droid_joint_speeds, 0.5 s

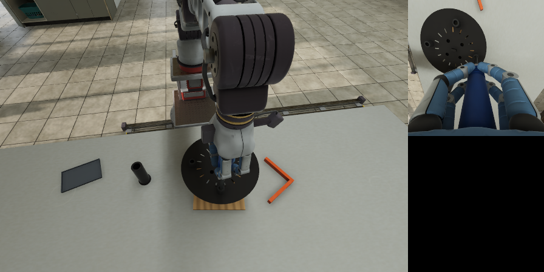R joints -2 56 33 -2 91 -7, 1037 15 313, 0 -4 -100, 99 15 -1, 3, tips 19 -9 146, 18 10 146, -18 10 145, -18 -9 145. Torso joints 394. Base. Camera 1235 -47 672, -62 6 -78, 13 99 -3

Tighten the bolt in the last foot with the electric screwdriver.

[0.00, -0.06, 0.13, 0.01, -0.10, 0.00, 1.00, 0.000, 0.000, 0.000, 0.000, 0.000, 0.000, 0.000, 0.000, 0.000, 0.002, 0.000, 0.000, 0.000, 0.000, 0.000, 0.000]
